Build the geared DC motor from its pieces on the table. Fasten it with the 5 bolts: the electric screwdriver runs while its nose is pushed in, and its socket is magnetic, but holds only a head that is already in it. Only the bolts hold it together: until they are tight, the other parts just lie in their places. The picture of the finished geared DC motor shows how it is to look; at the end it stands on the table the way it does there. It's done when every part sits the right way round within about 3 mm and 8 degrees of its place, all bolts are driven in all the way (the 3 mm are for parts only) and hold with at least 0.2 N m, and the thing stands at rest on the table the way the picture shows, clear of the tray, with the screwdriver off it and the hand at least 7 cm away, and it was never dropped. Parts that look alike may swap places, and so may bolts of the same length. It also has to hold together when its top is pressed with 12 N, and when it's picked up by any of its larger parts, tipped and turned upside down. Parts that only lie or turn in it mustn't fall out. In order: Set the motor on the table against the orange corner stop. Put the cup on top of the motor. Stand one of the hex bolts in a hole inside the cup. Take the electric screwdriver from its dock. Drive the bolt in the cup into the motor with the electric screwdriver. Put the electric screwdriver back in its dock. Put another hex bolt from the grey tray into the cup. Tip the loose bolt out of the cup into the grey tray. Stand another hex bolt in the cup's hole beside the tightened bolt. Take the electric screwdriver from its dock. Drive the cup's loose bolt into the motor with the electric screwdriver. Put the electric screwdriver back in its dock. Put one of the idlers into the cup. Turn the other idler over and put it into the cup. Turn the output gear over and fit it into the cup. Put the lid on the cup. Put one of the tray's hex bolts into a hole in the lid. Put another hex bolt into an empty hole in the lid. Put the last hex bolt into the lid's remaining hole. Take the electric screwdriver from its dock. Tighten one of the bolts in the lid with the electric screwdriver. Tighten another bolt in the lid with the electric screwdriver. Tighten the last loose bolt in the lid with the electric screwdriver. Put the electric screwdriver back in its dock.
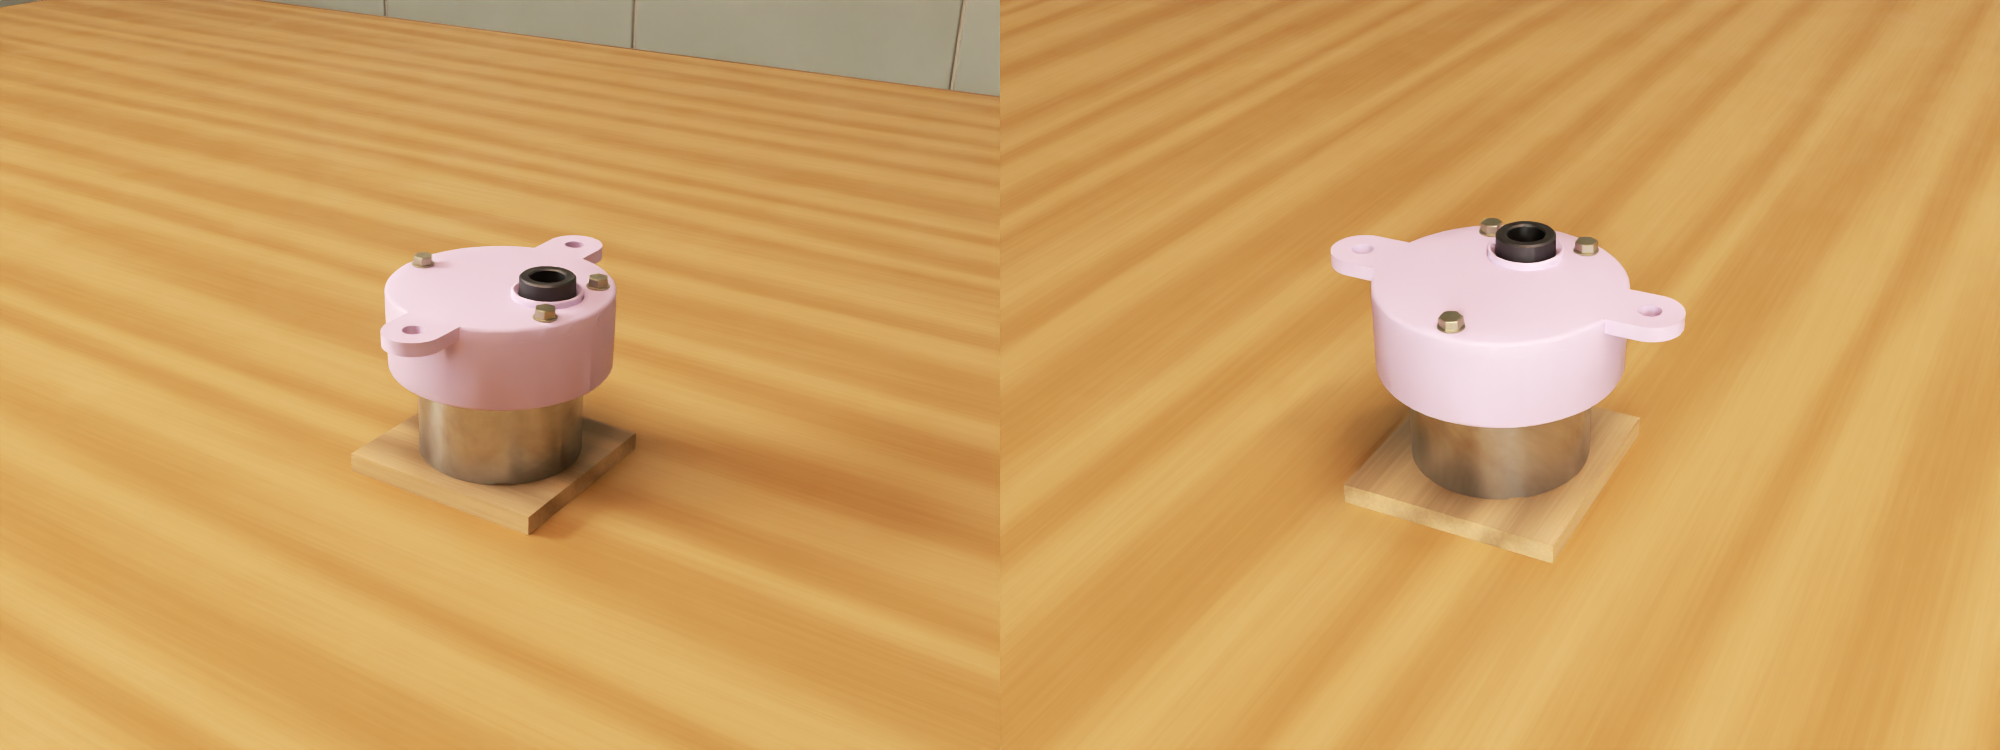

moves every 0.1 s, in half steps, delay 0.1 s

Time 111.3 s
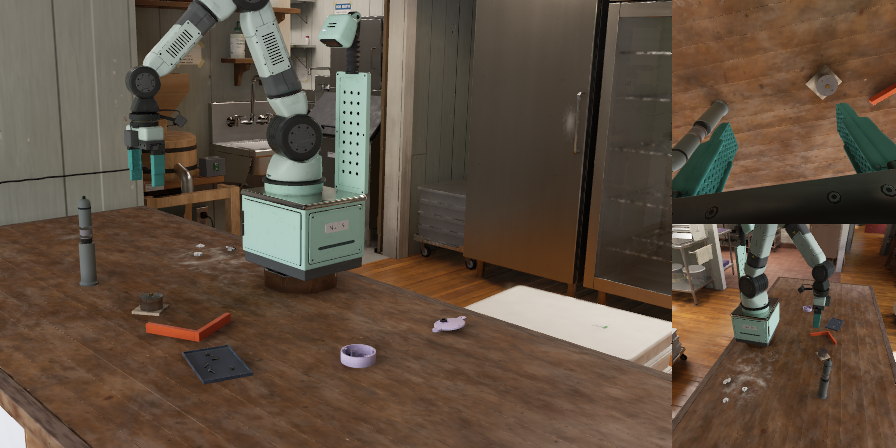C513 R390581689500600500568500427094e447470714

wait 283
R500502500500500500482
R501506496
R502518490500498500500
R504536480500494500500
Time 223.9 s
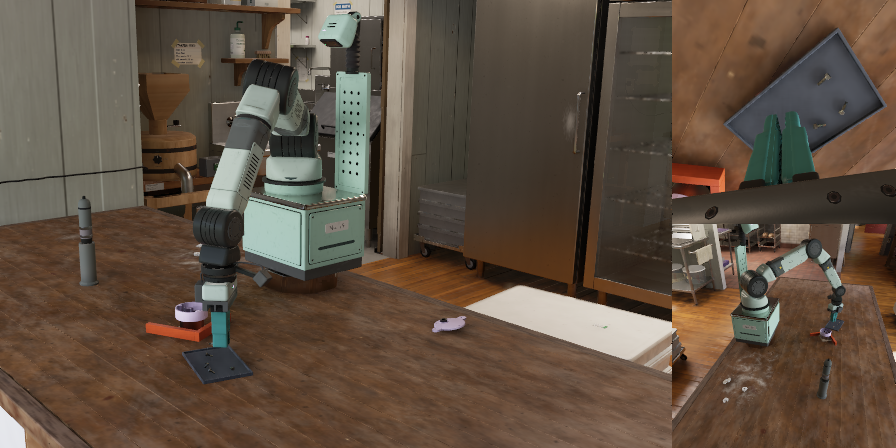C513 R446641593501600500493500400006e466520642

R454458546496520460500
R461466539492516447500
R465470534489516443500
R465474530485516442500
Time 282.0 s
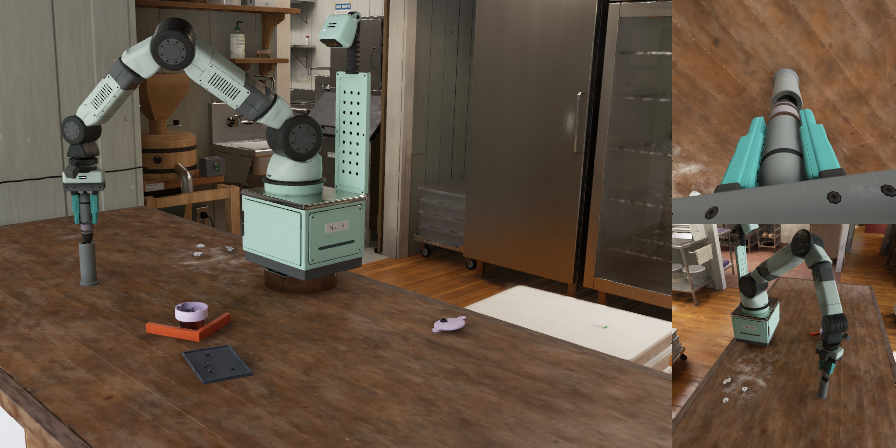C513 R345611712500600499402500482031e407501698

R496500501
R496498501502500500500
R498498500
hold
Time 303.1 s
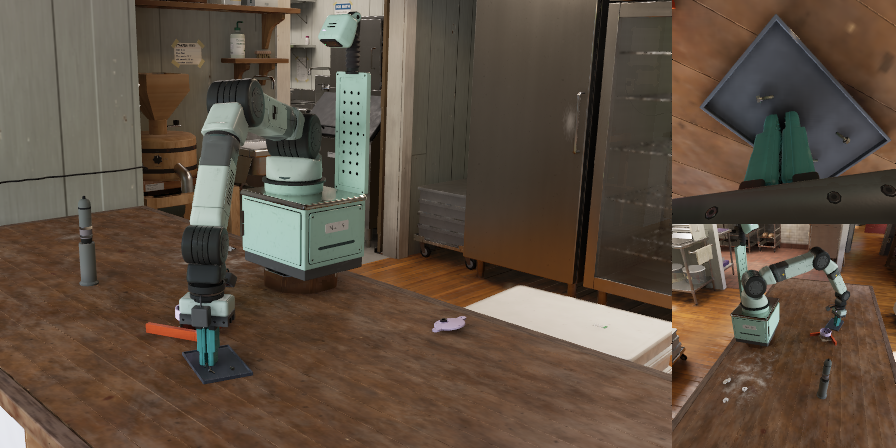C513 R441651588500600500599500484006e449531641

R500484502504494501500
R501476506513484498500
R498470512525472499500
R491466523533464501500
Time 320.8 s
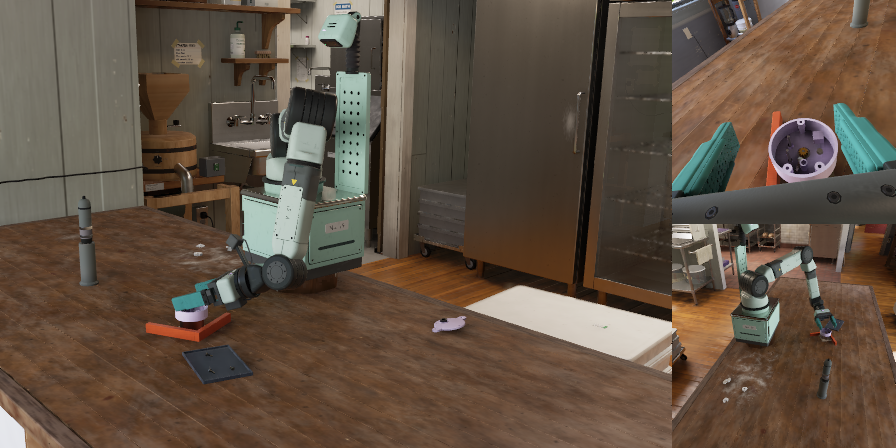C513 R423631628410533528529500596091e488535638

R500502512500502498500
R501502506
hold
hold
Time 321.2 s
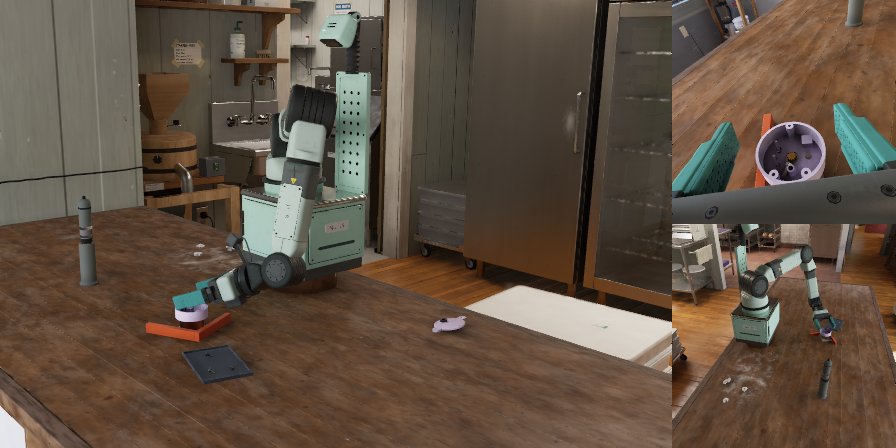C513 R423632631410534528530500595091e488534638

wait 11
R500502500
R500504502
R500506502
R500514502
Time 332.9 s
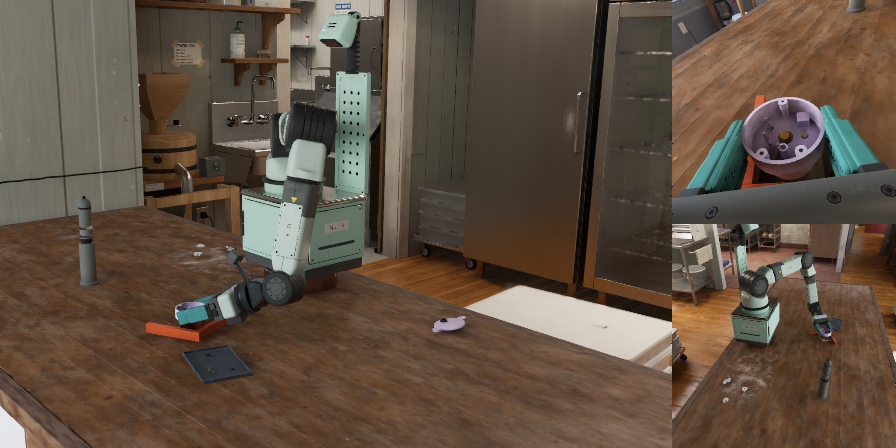C513 R423641631410534528530500596068e488543636

R498474502
R500462500
R503454496500496500500
R507458487504490499500
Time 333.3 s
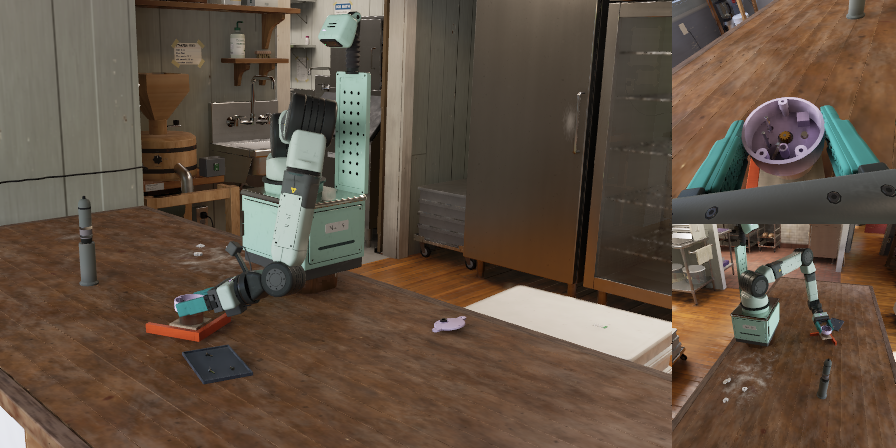C513 R423635631410535527529500596068e488538637

R511472476513482498500
R513488468519478498500
R515496468523476497500
R514498470525474497500
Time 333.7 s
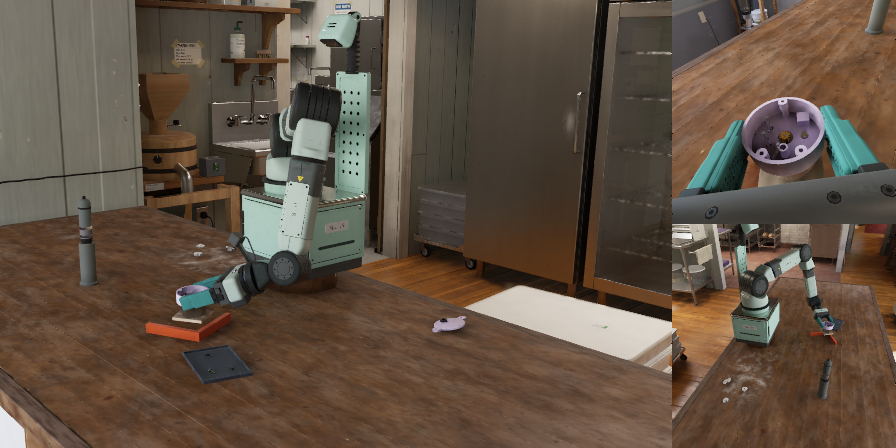C513 R425631626408534519516490598068e490533638

R515498468525474497500
R515498468525474497500
R517498467525474499500
R519500467525472499500
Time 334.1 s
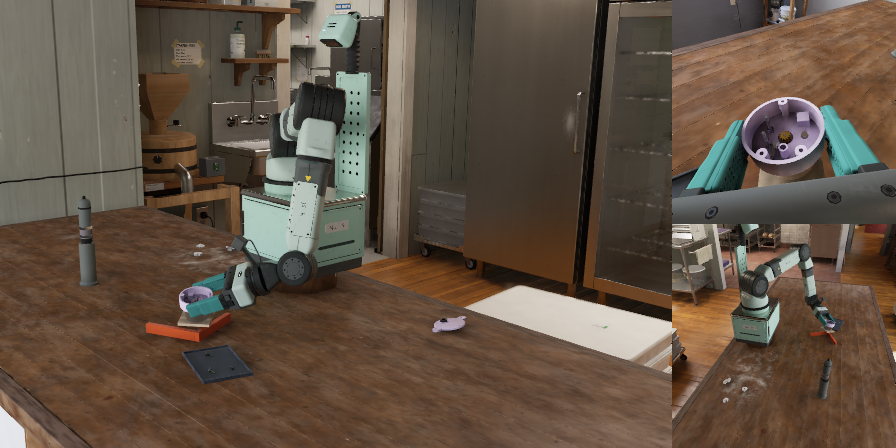C513 R428630620406534507497472596068e492533639

R517500465522472500500
R517498465522472500500
R517498465522472502500
R517498467524472503500
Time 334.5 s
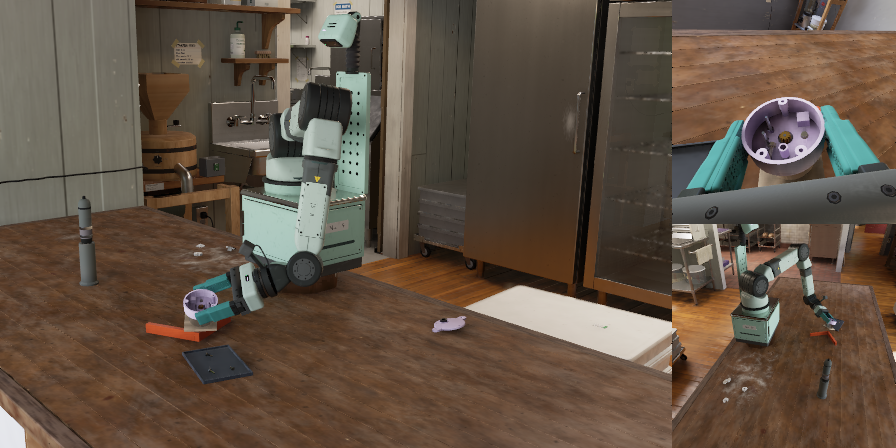C513 R432631612406534494478456587068e495533640

R515498466524472503500
R515498464522474504500
R515498464521474506500
R515498464523472507500
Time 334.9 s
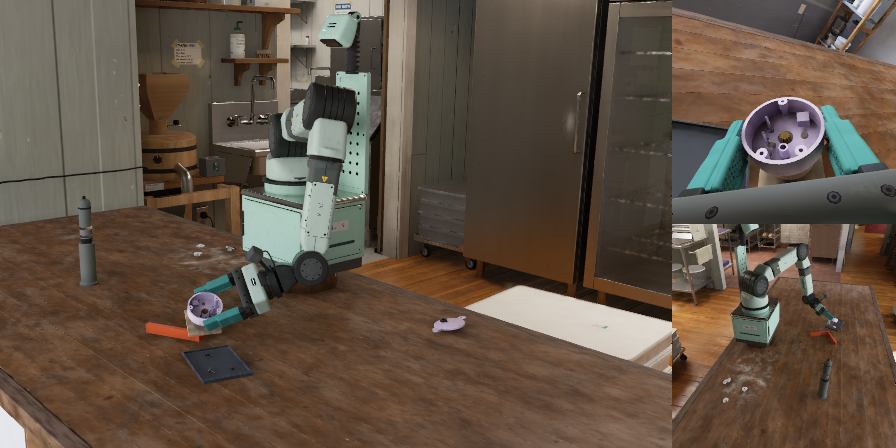C513 R435631605408534481464442573068e497533640

R515498466523472507500
R515498468523474507500
R517498469523474509500
R515498468523474509500
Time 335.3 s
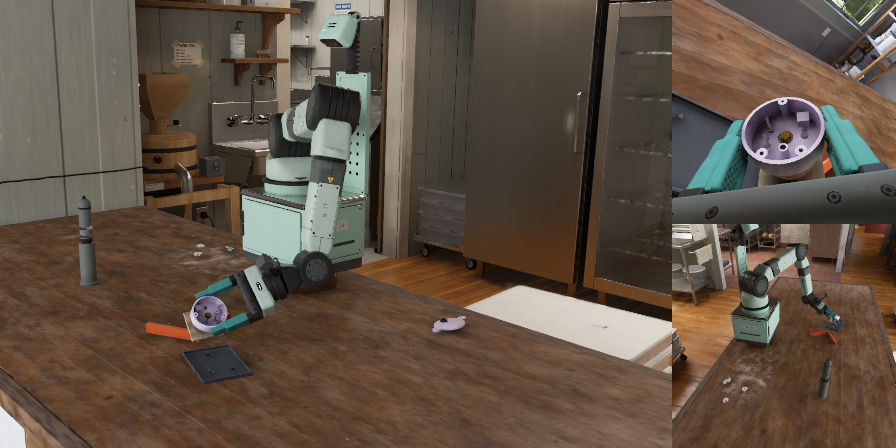C513 R438631598411534469454430554068e499533641

R515500468524474511500
R512498472524474511500
R513500474524476513500
R511504478526476513500
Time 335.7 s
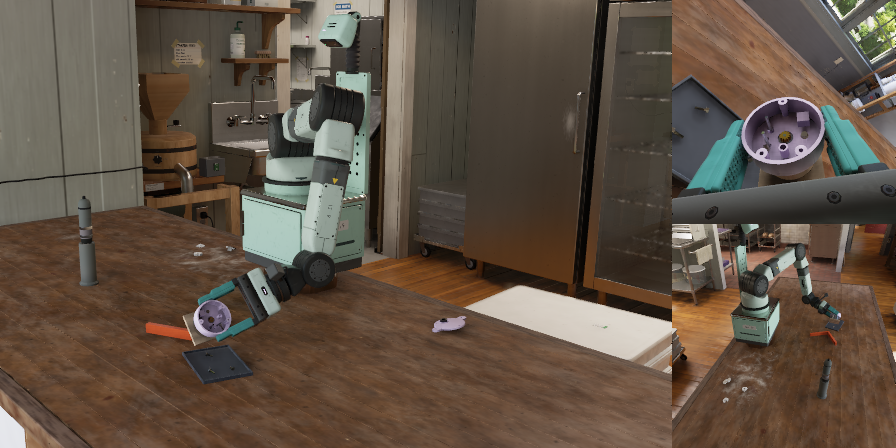C513 R441631592415534460451420534068e501534641

R512508482527478516500
R507510487527480516500
R506514493527484516500
R501516496529486518500
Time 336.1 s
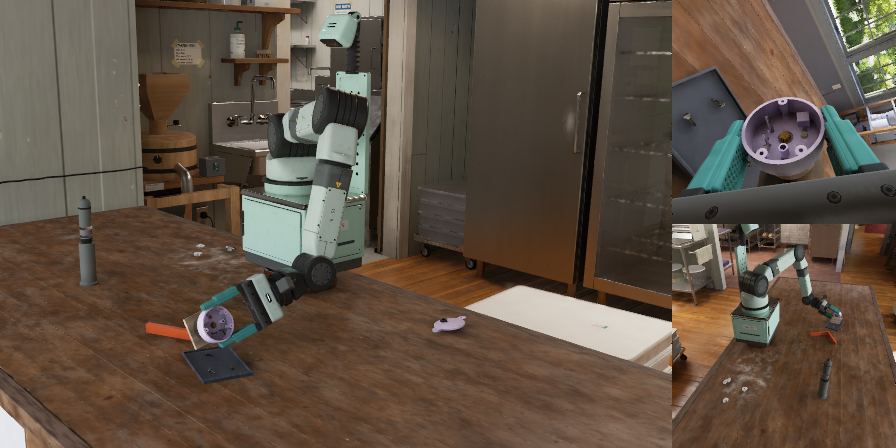C513 R443633588419534452457410508068e503536641

R500514498531486519500
R500512500531486519500
R502510502529488518500
R502508502529488520500
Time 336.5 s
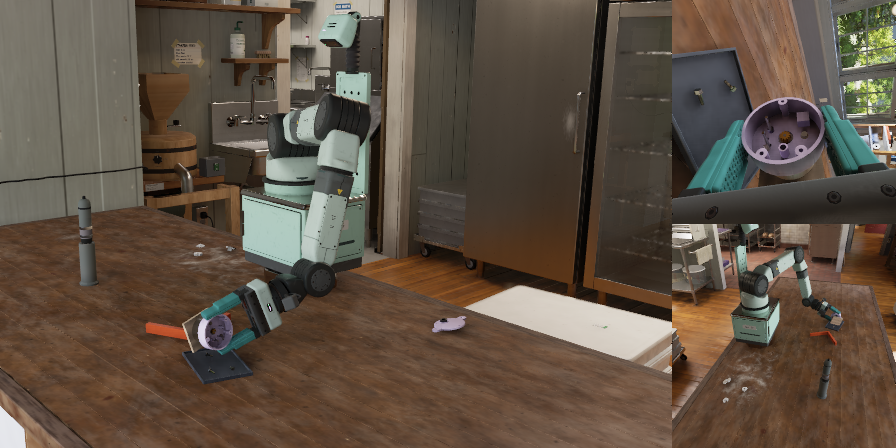C513 R443636587419535452468406486068e504539641

R500504500531488519500
R498504500531486519500
R498502498531488519500
R500504500531488521500
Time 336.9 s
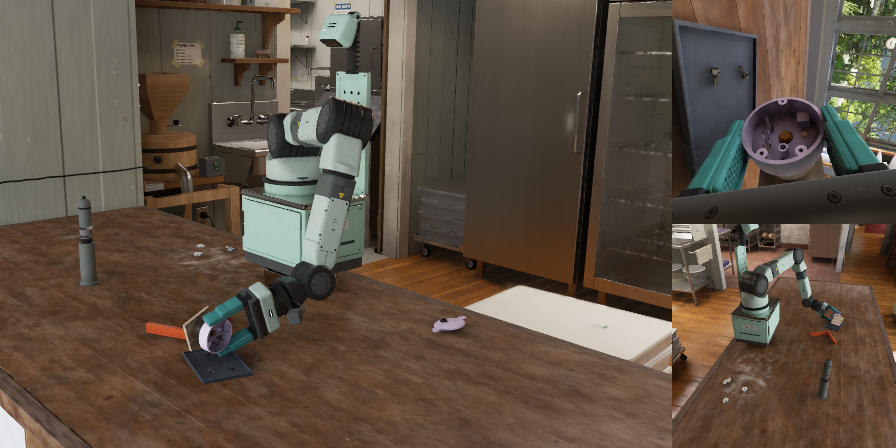C513 R443637588420535452485409461068e505541641

R502502500529488518500
R502502500529486518500
R500502500529486518500
R500504500531488521500
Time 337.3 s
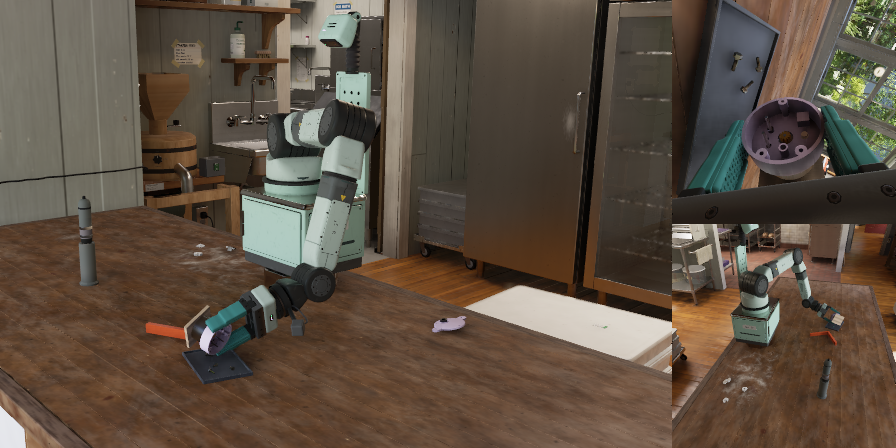C513 R443638587419535452498418443068e507542641

R500504500531488521500
R500504500529488518500
R500502502529488518500
R500496500527490516500
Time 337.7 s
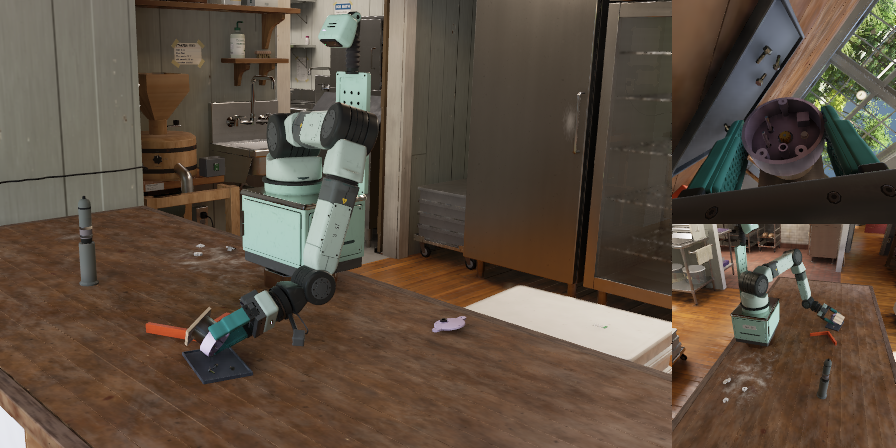C513 R443640587419534452517435426068e508544641

R500490500523490515500
R500488500518492512500
R500490502513494509500
R500492500509496506500
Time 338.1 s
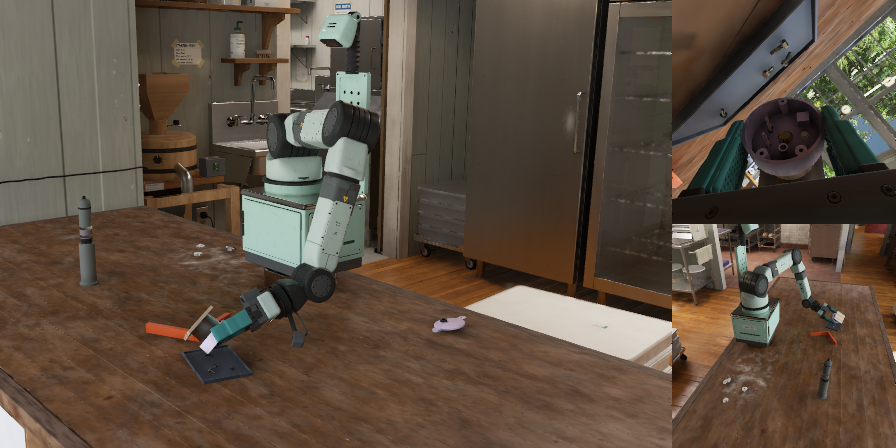C513 R443638587419535452527450418068e509543642

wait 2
R500496500500500502500
hold
R500498500
hold
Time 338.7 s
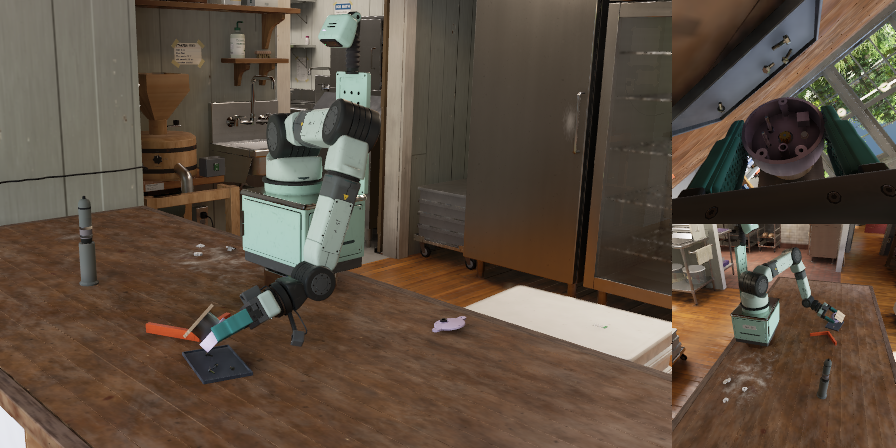C513 R443637587419534452529453417068e509542642

hold
hold
hold
hold
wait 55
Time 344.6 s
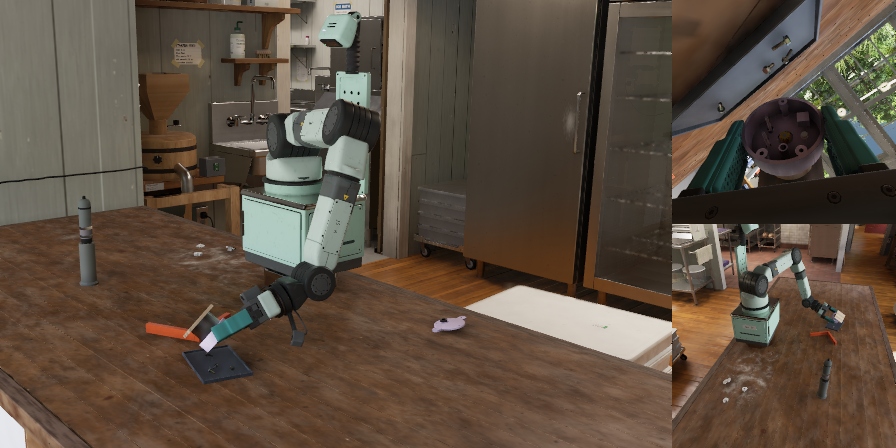C513 R443637587419534452529453417068e509542642

hold
R500498500498500500500
R500500500496502499500
R500504500491504496500
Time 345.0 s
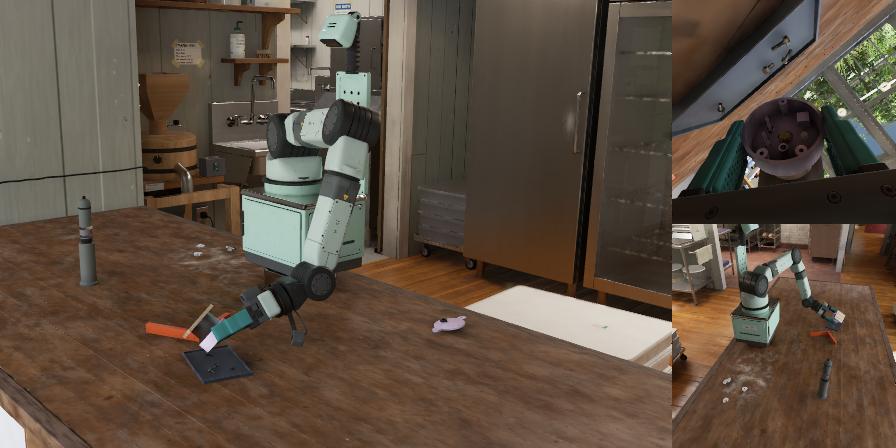C513 R443637587420535452529452417068e509542642

R502508500485506493500
R502506500478510487500
R500506500473512484500
R500500500471512484500
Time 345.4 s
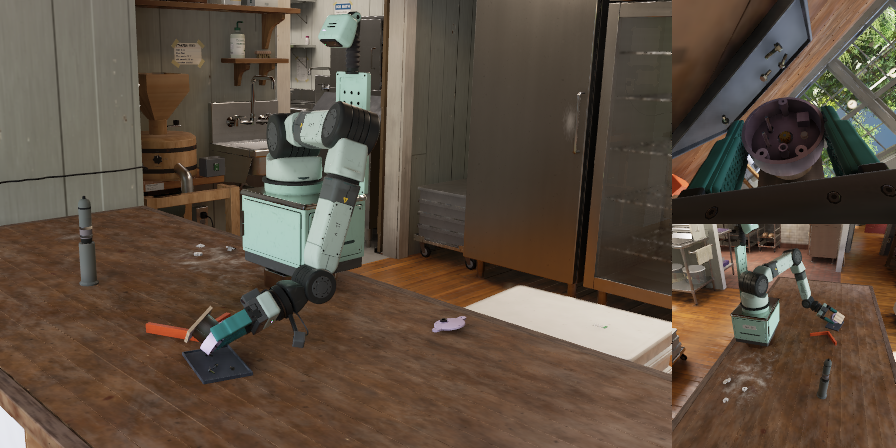C513 R443639587419534452520440423068e508543642

R500496502471512484500
R500492502469514481500
R500494502469514481500
R500492500469512483500
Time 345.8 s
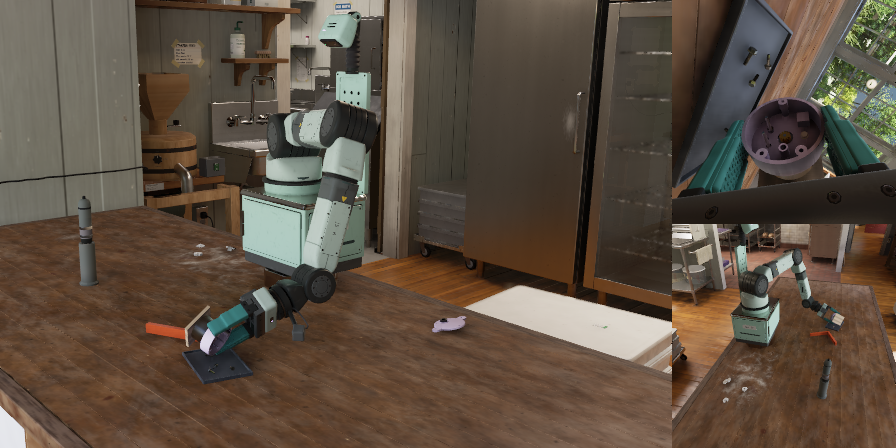C513 R443639588419535452504423437068e507543641

R500494498469512483500
R500494498469512483500
R502494498471512484500
R502494500471512484500
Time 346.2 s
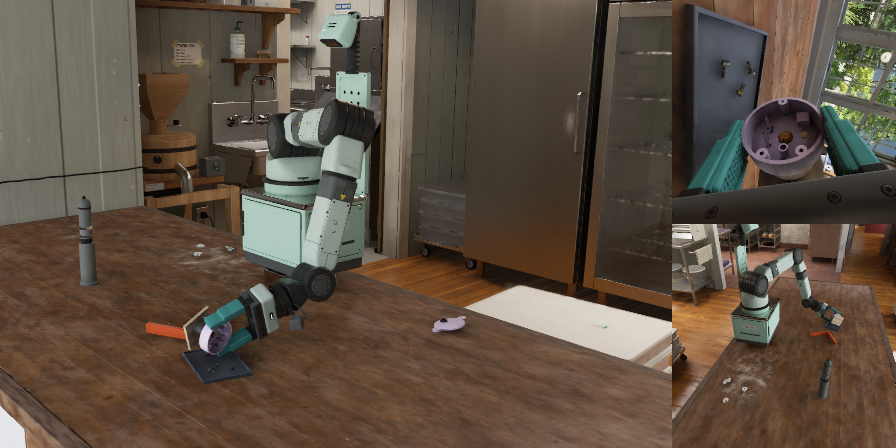C513 R443638587419534452490412454068e506542641

R500492502469514483500
R498492502469514481500
R498490500469512481500
R500486500471512484500
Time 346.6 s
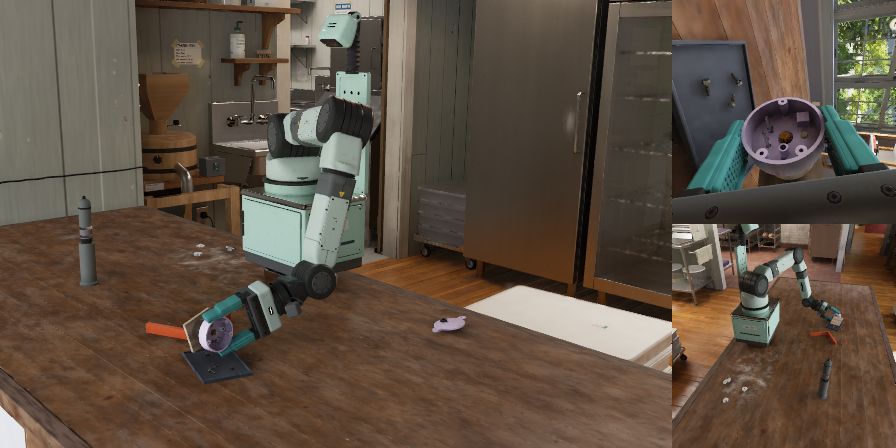C513 R443637588419534452474406476068e505540641

R500484500471514484500
R500482500471514484500
R498482502469514483500
R496484507471516484500
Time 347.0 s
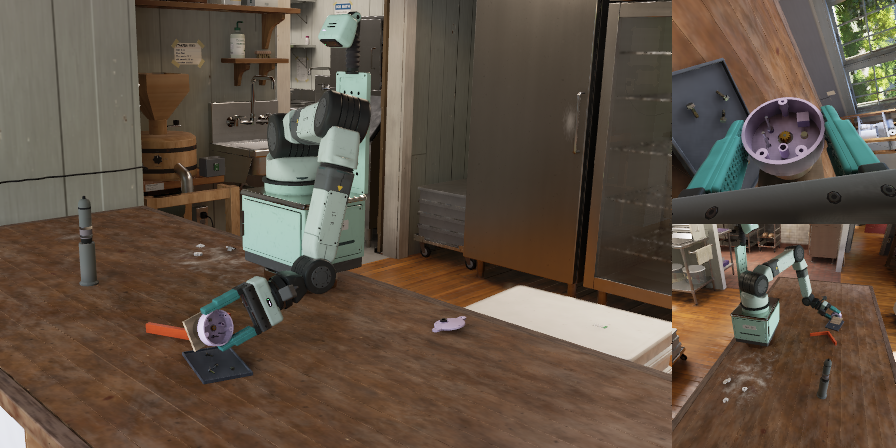C513 R443633588419534452460408502068e504537641

R493486513473520484500
R490490518474522487500
R489492522474522489500
R489494526474524489500
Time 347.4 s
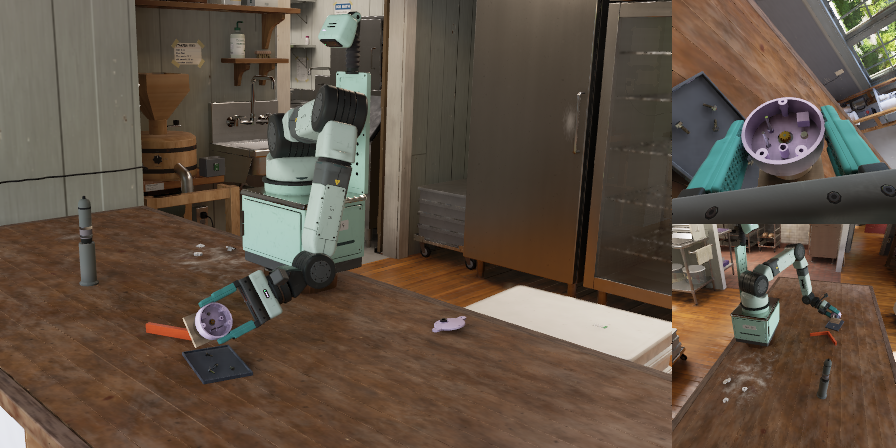C513 R442631590417534456452415524068e502534641

R488496530476526489500
R485498532475526491500
R485498532475526493500
R483498535477528493500
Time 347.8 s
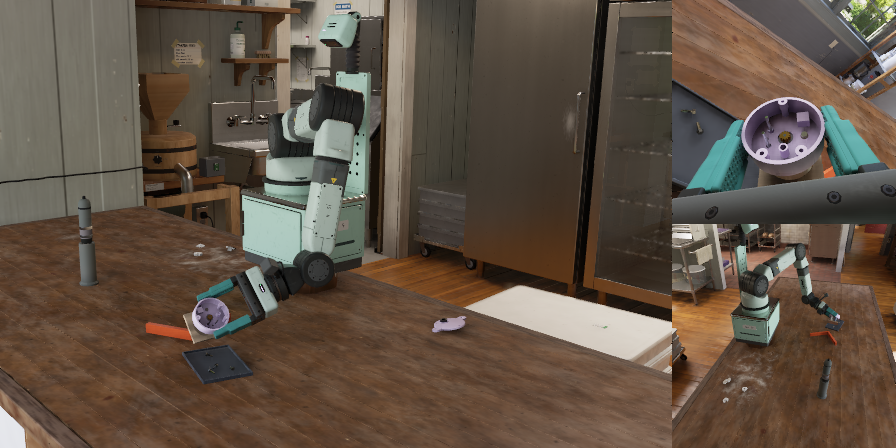C513 R439631597412534467453428551068e501534641

R483500535479528494500e480494496
R482498537477528493500
R482498537476528495500
R482498537478528496500
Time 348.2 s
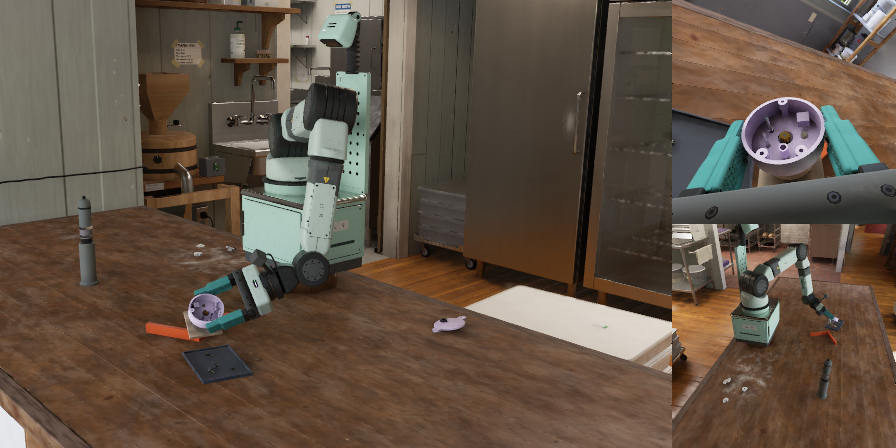C513 R435631604408534479462440571068e498533640

R482498539478528498500
R484496538478528500500
R485498536478528500500
R485500536476528499500
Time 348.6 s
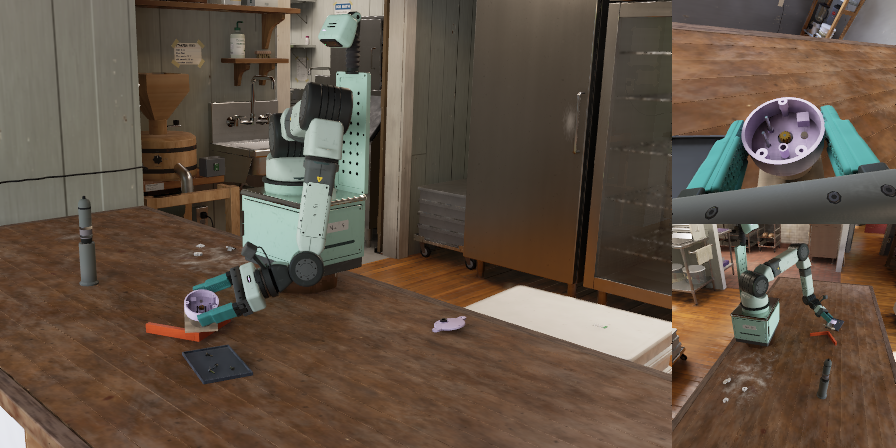C513 R432630612406534493477454586068e495533640

R482500537476528499500
R482498537477528501500
R485498536477528501500
R485498534475526503500
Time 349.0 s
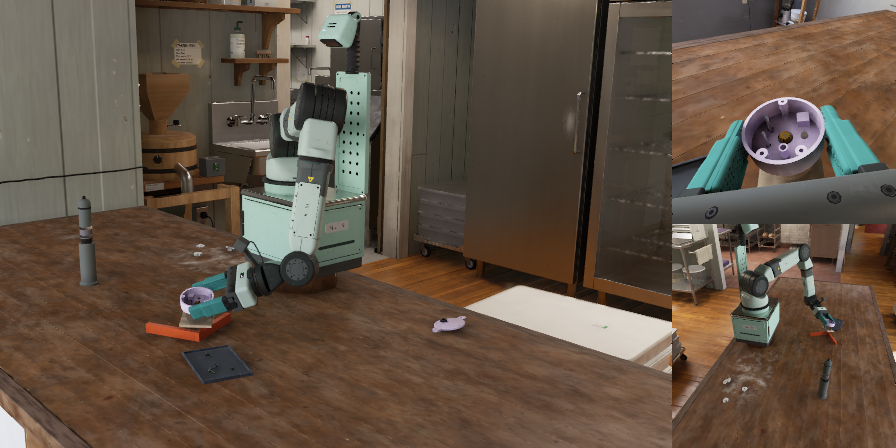C513 R428631619406534504493468595068e493533639

R485498532475526503500
R485496532475526503500
R486496530474526505500
R486502530478524506500
